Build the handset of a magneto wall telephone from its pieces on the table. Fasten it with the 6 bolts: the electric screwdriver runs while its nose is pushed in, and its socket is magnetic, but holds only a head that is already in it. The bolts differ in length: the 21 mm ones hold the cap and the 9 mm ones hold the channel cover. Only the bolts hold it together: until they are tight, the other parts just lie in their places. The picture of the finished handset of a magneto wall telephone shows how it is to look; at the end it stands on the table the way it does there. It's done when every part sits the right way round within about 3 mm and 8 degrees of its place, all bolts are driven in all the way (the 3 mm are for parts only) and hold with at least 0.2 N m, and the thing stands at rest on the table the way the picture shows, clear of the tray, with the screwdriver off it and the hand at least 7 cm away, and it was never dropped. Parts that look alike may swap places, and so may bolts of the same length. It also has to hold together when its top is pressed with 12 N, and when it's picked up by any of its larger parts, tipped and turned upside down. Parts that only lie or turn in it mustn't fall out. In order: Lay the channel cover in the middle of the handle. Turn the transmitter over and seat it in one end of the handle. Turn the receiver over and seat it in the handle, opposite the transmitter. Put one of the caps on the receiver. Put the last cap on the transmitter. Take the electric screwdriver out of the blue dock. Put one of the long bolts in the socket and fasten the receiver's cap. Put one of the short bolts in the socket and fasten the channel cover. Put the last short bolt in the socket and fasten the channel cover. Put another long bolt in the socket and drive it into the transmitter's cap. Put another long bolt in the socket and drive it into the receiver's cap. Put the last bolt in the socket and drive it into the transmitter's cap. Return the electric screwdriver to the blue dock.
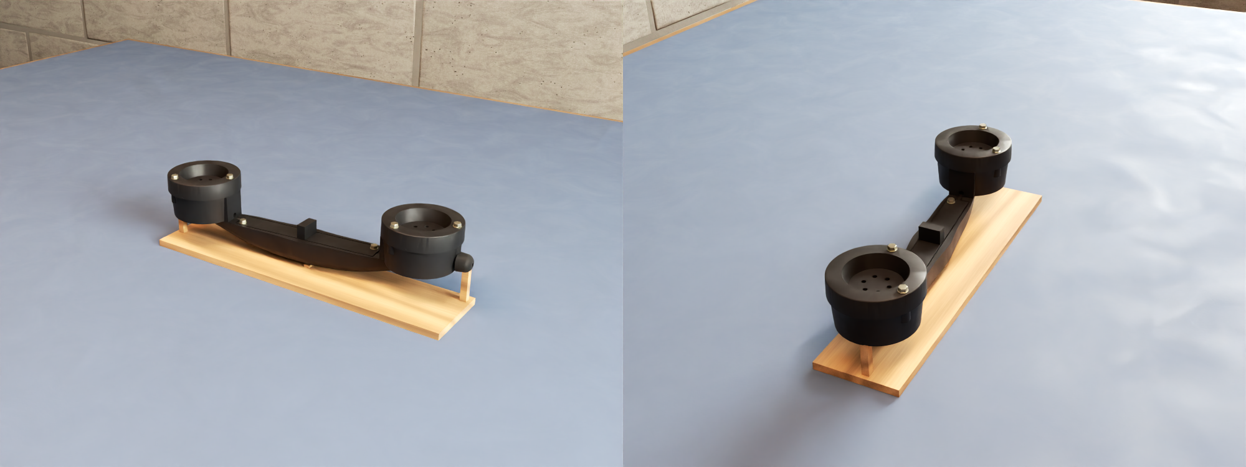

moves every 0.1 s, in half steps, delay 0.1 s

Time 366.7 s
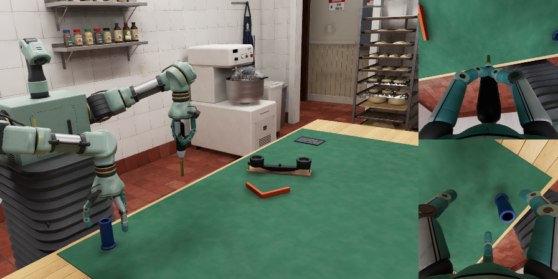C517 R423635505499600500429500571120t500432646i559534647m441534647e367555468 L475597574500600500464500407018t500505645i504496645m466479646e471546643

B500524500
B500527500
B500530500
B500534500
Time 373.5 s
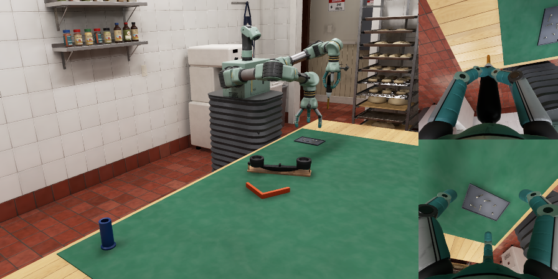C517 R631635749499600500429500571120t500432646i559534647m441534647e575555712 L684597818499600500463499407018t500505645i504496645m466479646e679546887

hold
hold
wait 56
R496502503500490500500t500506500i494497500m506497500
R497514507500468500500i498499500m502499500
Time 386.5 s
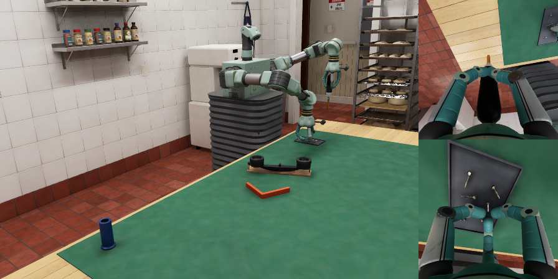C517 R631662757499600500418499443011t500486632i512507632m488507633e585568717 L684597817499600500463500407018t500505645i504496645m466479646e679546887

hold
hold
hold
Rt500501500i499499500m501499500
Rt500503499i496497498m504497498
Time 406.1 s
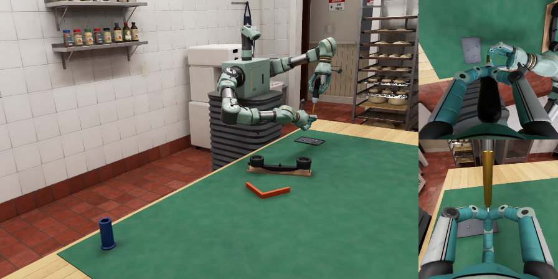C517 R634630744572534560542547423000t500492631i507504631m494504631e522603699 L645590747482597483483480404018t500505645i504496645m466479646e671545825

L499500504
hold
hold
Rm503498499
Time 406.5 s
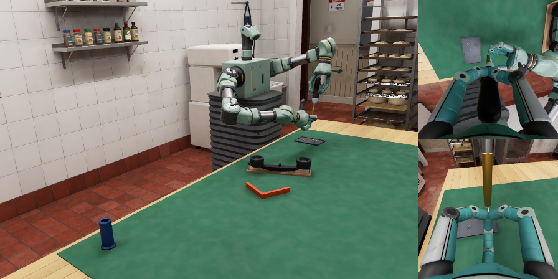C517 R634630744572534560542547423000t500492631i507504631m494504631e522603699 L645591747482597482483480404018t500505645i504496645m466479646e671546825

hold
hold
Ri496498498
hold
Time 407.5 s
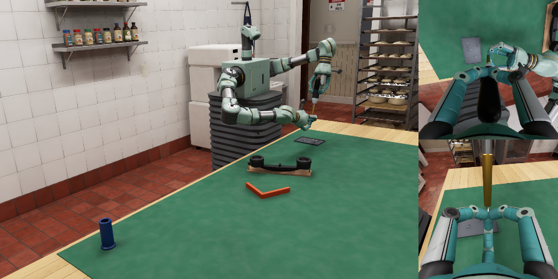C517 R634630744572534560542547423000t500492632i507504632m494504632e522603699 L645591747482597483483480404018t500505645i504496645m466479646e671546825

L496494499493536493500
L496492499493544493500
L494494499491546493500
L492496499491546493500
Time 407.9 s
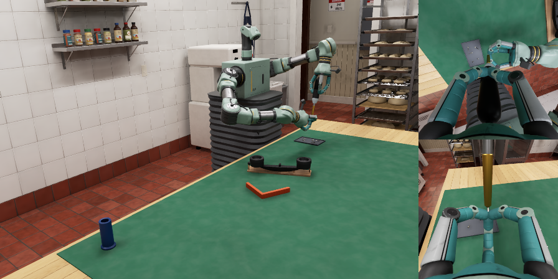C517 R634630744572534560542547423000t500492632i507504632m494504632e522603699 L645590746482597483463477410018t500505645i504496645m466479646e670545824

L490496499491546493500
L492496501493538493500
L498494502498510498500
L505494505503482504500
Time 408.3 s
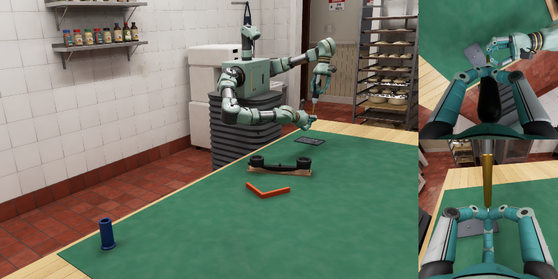C517 R634630744572534560542547423000t500492632i507504632m494504632e522603699 L643590746482597483441475423018t500505645i504496645m466479646e670545824

L509496507507460507500
L507498509509454507500
L505498509509452507500
L503500508509454507500
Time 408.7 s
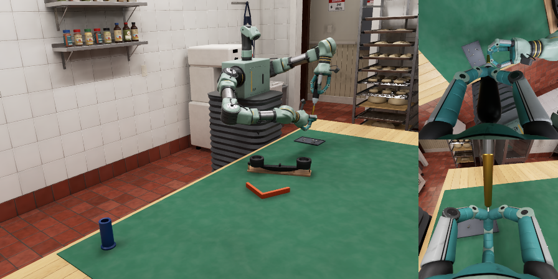C517 R635630744572534560542547423000t500492632i507504632m494504632e522603699 L644590746482597483458477412018t500505645i504496645m466479646e670545824

L503498508507454509500
L505498509507454509500
Ri496497497 L506496511507454509500
L504498512509454507500
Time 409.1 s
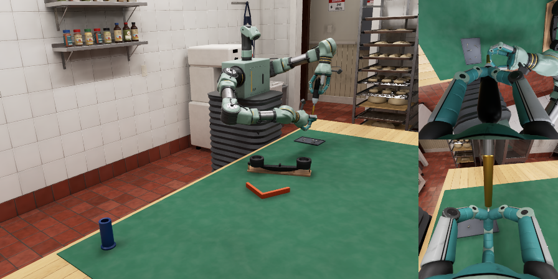C517 R634630744572534560542547423000t500492632i507504632m494504632e522603699 L645591747482597482485480403018t500505645i504496645m466479646e671545825

L504498512509454507500
L502498512509454507500
L502498512507454509500
L502498512507454509500
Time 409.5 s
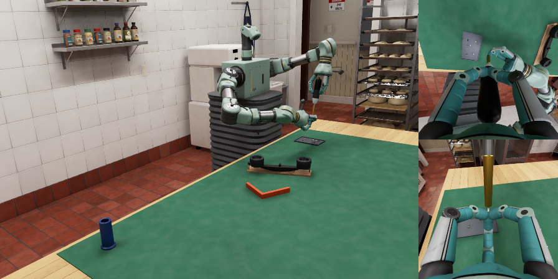C517 R634630744572534560542547423000t500492632i507504632m494504632e522603699 L646591748483597483512485402018t500505645i504496645m466479646e671546826

L502498514507454509500
Rm504498498 L500498514509454507500
L500496514509454507500e504512499
L500494512509452507500
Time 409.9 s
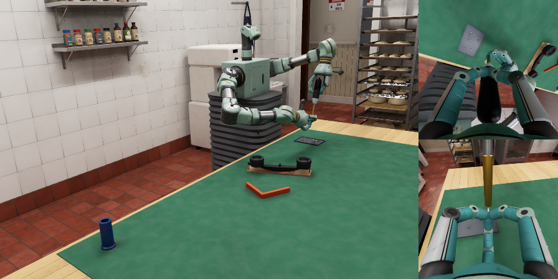C517 R635630744572534560542547423000t500492632i507504632m494504632e522603699 L646592750483597483538490408018t500505645i504496645m466479646e672547827

L499496510507452509500
L497496510507454509500
Ri495498497 L495496511507454507500
L496496513509454507500
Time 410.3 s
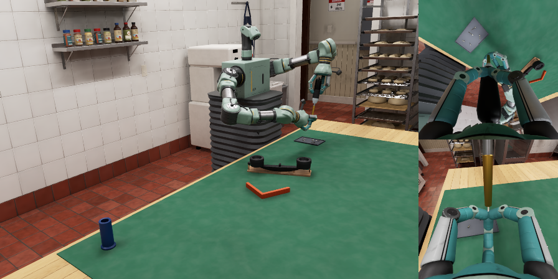C517 R635630744572534560542547423000t500492632i507504632m494504632e522603699 L646592751483597483562497422018t500505645i504496645m466479646e673549828

L496496513509454507500
L498498512507454509500
L498498512507454509500
L497496510507458507500
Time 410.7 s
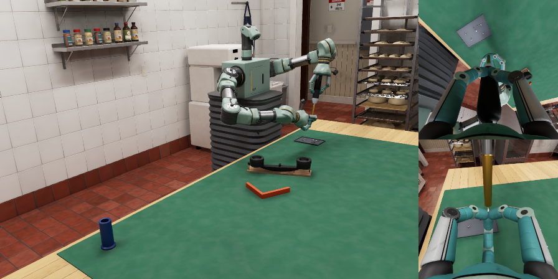C517 R634630744572534560542547423000t500492632i507504632m494504632e522603699 L646592752484597484581504441018t500505645i504496645m466479646e674549828

L497494508505472505500
L499490506502486502500
L501486506
L503482506
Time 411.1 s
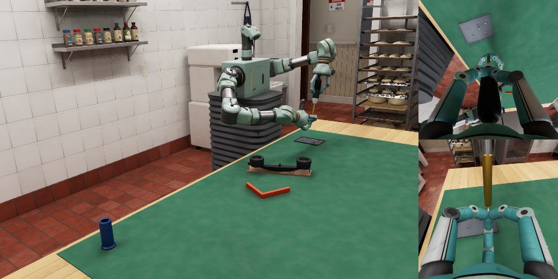C517 R635630744572534560542547423000t500492632i507504632m494504632e522603699 L645592753484597484589507455018t500505645i504496645m466480646e674550829

L503478508
L503478508
Ri495497497m504497497 L503482508m537522481
Rt500504497i494497496
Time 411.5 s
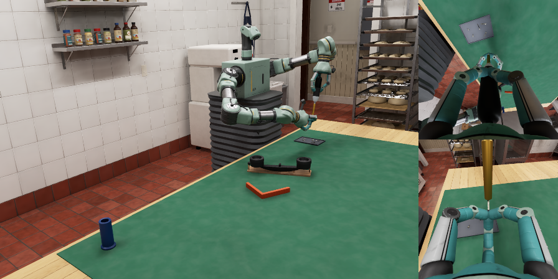C517 R634630744572534560542547423000t500493632i507504632m494504632e522603699 L646589754484597484589507455018t500505645i504496645m466480646e674548829

Rt500504497i494497496m505497496 L499496504
Rt500505497i493497495m506496496
hold
hold
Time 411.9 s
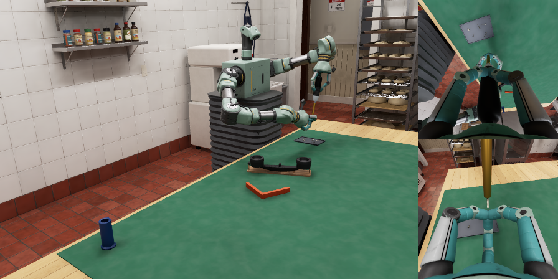C517 R634630744572534560542547423000t500493632i506503632m494503631e522603699 L646589754484597484589507455018t500505645i504496645m466479646e674548829

L498496502
Rm507496496
hold
hold
Rt500505497i493497495
hold
hold
hold
hold
Rm507496495
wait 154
R496496499503502506500t500503498i495498497m505497497 L503490506500498500500
R486496484510510525500t500505497i493497496m506496496 L509472509502496498500
R473494468516518544500t500503498i495498497m505497497 L524458515506494497500
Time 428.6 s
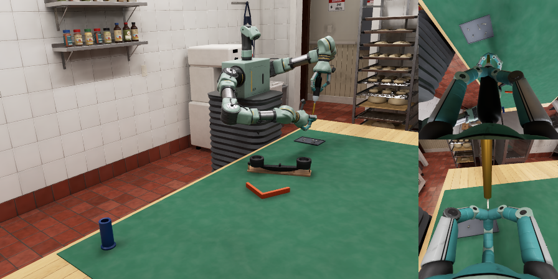C517 R634630744572534560542548423000t500493632i506503632m494503632e522603699 L646589754484597484589507455018t500505645i504496645m466479646e674548829

R461492453521528562500t500505497i493497495m507496496 L557464520507490495500
R454492448524534569500 L589484526509488493500
R450494447524538571500t500503498i496498497m504498497 L617504528511486492500
R448494449524542571500t500499499i500501499m499500499 L629512528511486490500
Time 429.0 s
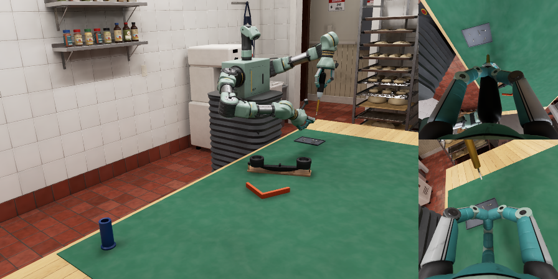C517 R629630737567549556515565425000t500493632i506503632m494503632e520592696 L654584756487598487591506459018t500505645i504497645m466479646e673543831

R441492452522546570500t500497500i503502500m497502500 L633518525511486490500
R437492453520550568500t500496500i503502500m497502501 L630520522511486490500
R435492453516554566500 L628520522511486490500
R436494451513558565500 L624520522511486490500
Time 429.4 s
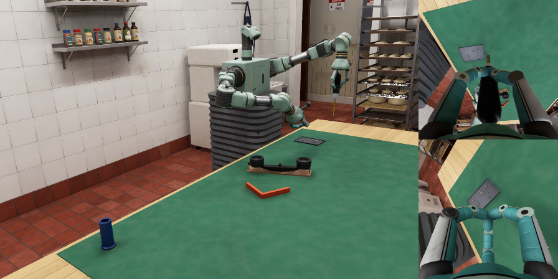C517 R619630728557567548469571437002t500491632i508504632m492505632e516580694 L676588760493600493594504467018t500505645i504497645m466479646e674542833

R438492450511560563500i501501500 L616518522508488489500
R439492452511562559500t500499500i501501500m499501500e494448501 L602518522507488491500
R437492455506564558500 L581514517505490491500e489518463
R437492455504568556500t500499500i501501500m498501500e498454502 L559508514505492493500
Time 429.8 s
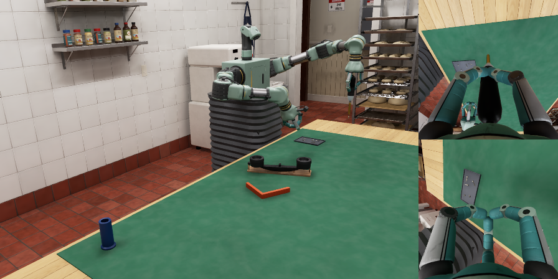C517 R608630719544582536427556460006t500489633i510505632m491506633e512571694 L696592763498600499597501474018t500505645i504497645m466479646e672543830

R439494456500570553500m499500500 L532506510
R441488456497570549500t500499500i501501500m499500500
R441486458495572547500
R438488460490574546500t500499500i501501500m499501500
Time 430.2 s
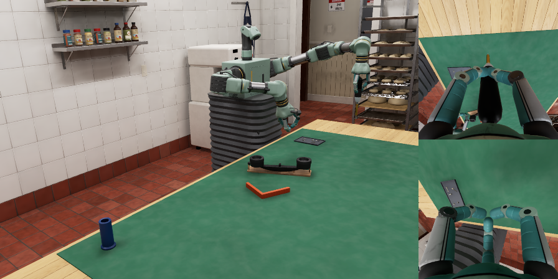C517 R597629710529593523405530495008t500488633i510506632m489506633e510564695 L705593764501600501598499478018t500505645i504497645m466479646e671544826

R439492458488576542500t500499500i501500500
R441494456483574539500t500499500i501500500m499501500
R448498459483568533500
R457496468484556527500
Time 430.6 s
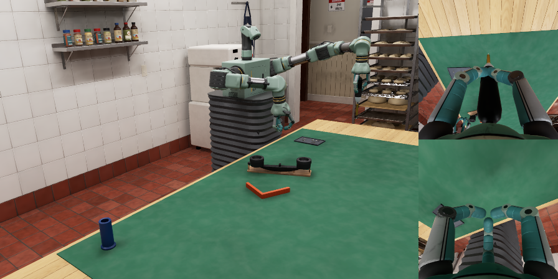C517 R587629702511599509407507536010t500487633i511507632m489507633e510560695 L705593764502600501597499478018t500505645i504496645m466479646e671544826

R473496482490534516500
hold
R496496501498504502500
hold
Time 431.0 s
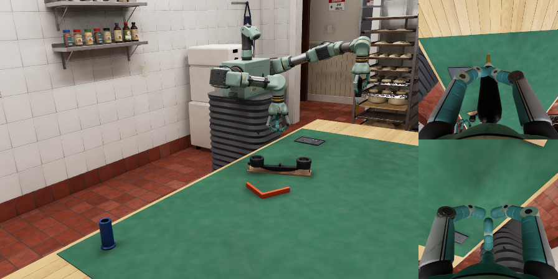C517 R581628697501600501418500558011t500486633i512507632m488507633e511558696 L704593764502600501597499478018t500505645i504496645m466479646e671544826

hold
hold
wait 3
B500498500
B500493500
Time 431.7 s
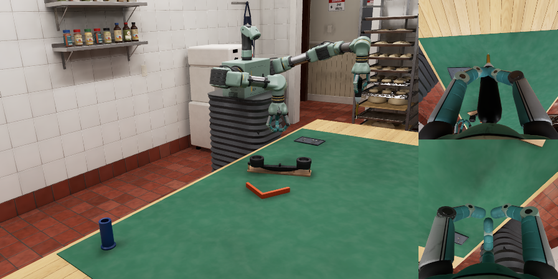C517 R581628697500600500419500558011t500486633i512507632m488507633e511558696 L704593764502600501597499478018t500505645i504496645m466479646e671544826

B500487500
B500479500
B500472500
B500465501
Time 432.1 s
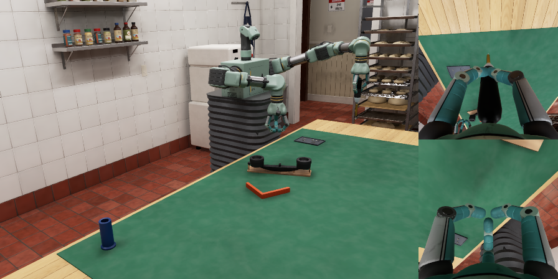C517 R578628695500600500419500558011t500486633i512507632m488507633e508558692 L702593761501600501598499478018t500505645i504496645m466479646e668544823

B500459501
B500453501
B499448501
B499443501
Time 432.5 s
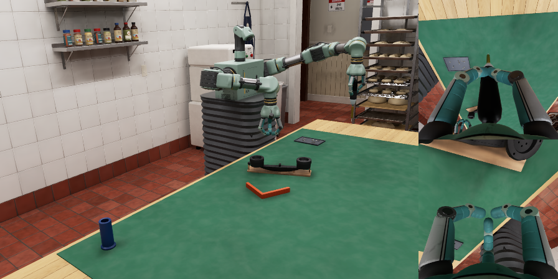C517 R568628682500600500419500558011t500486633i512507632m488507633e498558680 L692593749501600501598499478018t500505645i504496645m466479646e658544811

B500438501
L494494503 B500434501
B500432501
B499430501
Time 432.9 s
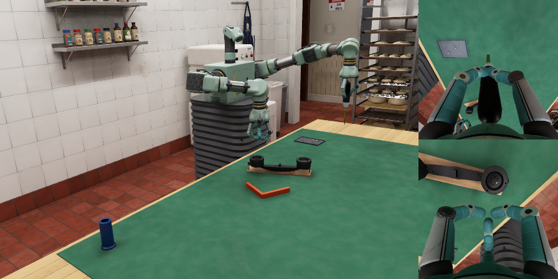C517 R552628664500600500418500558011t500486633i512507632m488507633e482558662 L676593732501600501598499478018t500505645i504496645m466479646e642544793

R498498502 B500428501
B499427501
B500427501
B499427501
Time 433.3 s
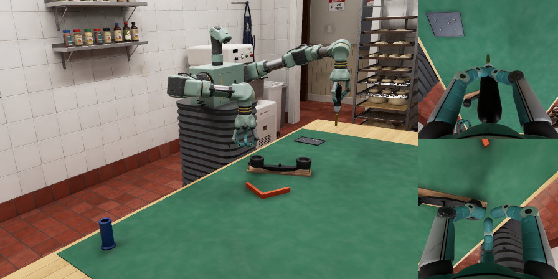C517 R534628642500600500418500557011t500486633i512507632m488507633e464558640 L657593710502600501598499479018t500505645i504496645m466479646e623544772

B500428501
B500431501
B500434501
B499437501
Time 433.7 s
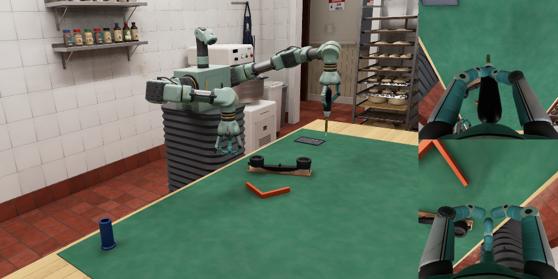C517 R515629620501600500418500557011t500486633i512507632m488507633e445558618 L638593688502600501598499479018t500505645i504496645m466479646e604544750

B499441501
B500446500
B500451500
B500456500
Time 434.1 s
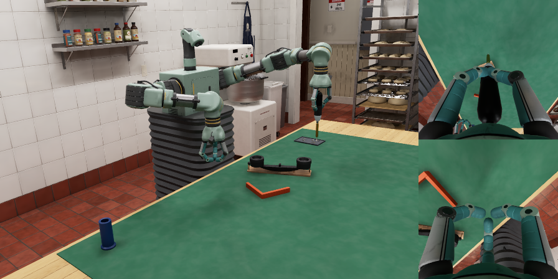C517 R500629602501600500418500557011t500486633i512507632m488507633e430558599 L622593670502600501598499479018t500505645i504496645m466479646e589544732

B500462501
B500469501
L499496506498500500500 B500477501
B500484500
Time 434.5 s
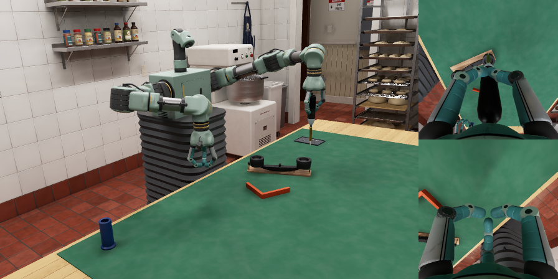C517 R490629590501600500418500557011t500486633i512507632m488507633e420558587 L612593658502600501598499479018t500505645i504496645m466479646e578544720

B500491500
hold
hold
hold
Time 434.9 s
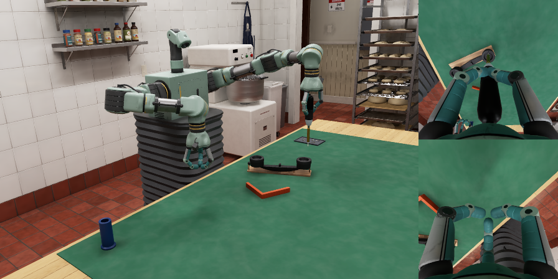C517 R487629587501600500418500557011t500486633i512507632m488507633e417558584 L610593655502600501598499479018t500505645i504496645m466479646e576544717

hold
hold
hold
hold
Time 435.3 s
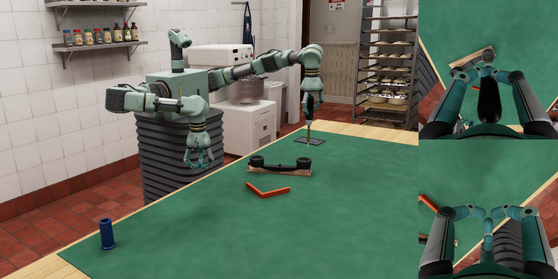C517 R487629587500600500418500557011t500486633i512507632m488507633e417558584 L610593655501600501598499479018t500505645i504496645m466479646e576544717

hold
hold
hold
hold
hold
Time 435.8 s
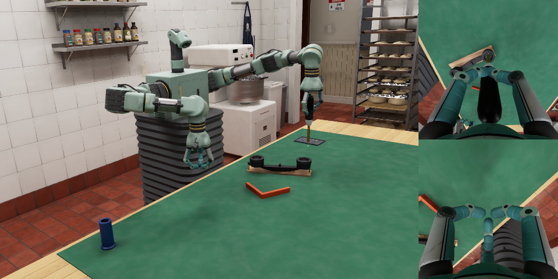C517 R487629587500600500418500557011t500486633i512507632m488507633e417558584 L610593655502600501598499479018t500505645i504496645m466479646e576544717

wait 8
L496500503
L496520499
L495540495
L495548495
L493542497
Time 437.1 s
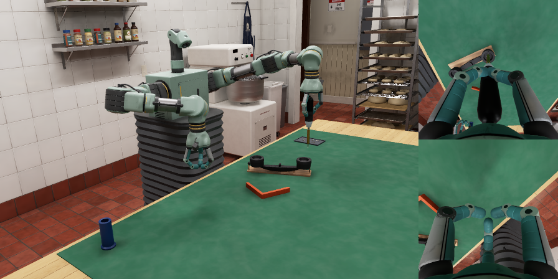C517 R487629587501600500418500557011t500486633i512507632m488507633e417558584 L610596655502600501598499479018t500505645i504496645m466479646e576546717

L494524501
L496510503
hold
hold
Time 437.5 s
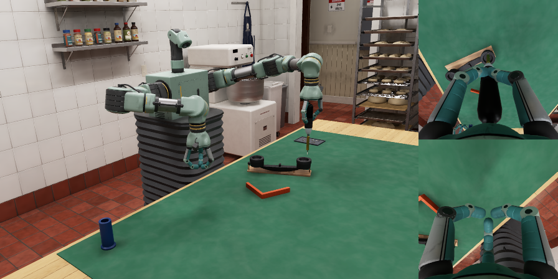C517 R487629587500600500418500557011t500486633i512507632m488507633e417558584 L609602654502600501598499479018t500505645i504496645m466479646e577549717

hold
hold
hold
hold
hold
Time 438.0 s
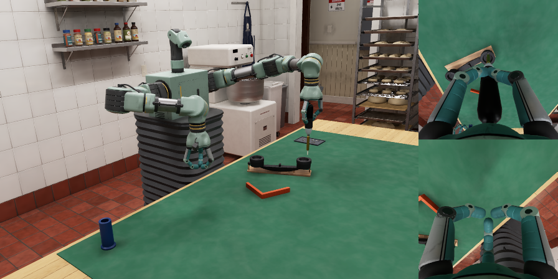C517 R487629587500600500418500557011t500486633i512507632m488507633e417558584 L609602654502600501598499479018t500505645i504496645m466479646e577549717

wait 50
L497500507
L495510509
L494516511
L495512509498500500500
hold
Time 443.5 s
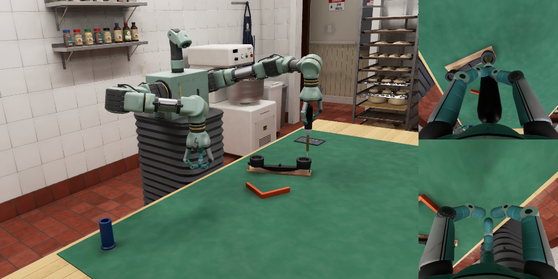C517 R487629587500600500418500557011t500486633i512507632m488507633e417558584 L609604654502600501598499479018t500505645i504496645m466479646e578550718

hold
hold
hold
hold
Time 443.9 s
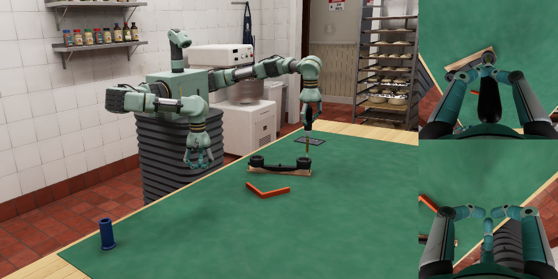C517 R487629587500600500418500557011t500486633i512507632m488507633e417558584 L609605654502600500598498479018t500505645i504496645m466479646e579551719

hold
hold
hold
hold
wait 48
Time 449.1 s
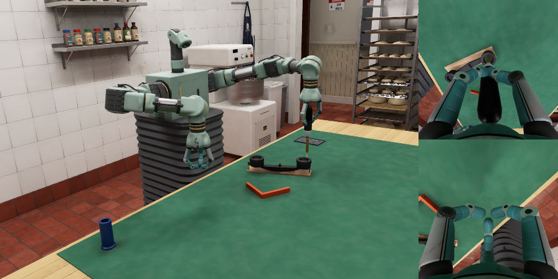C517 R487629587500600500418500557011t500486633i512507632m488507633e417558584 L609605654502600500598499479018t500505645i504496645m466479646e579551719

L498498502
L500500502
hold
L499500504
L499500504
L497500505
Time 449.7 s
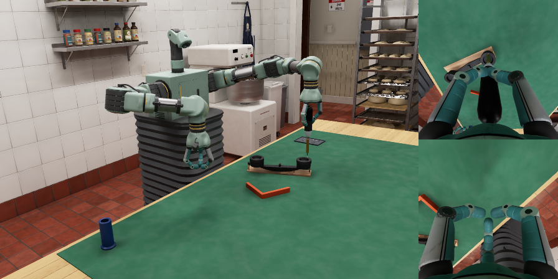C517 R487629587500600500418500557011t500486633i512507632m488507633e417558584 L609606654502600500598499479018t500505645i504496645m466479646e579551719

L499502504
L496502503
L499504504
L499504504
